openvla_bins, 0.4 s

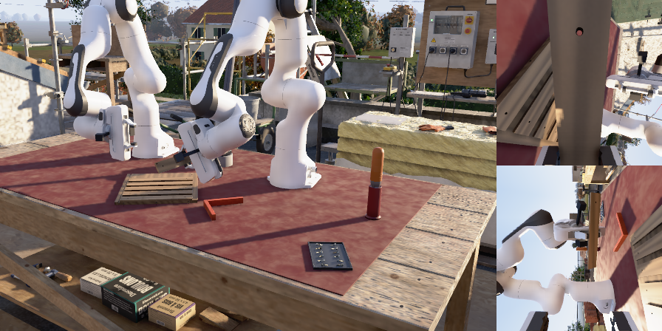R -408 -108 1763, 83 16 -53, -1 96 28, 55. L -203 -22 1610, -72 33 61, -40 -91 3, 33. Camera 1341, 1 -96 -28

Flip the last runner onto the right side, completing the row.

128 128 128 128 128 128 176 91 113 147 147 120 152 0
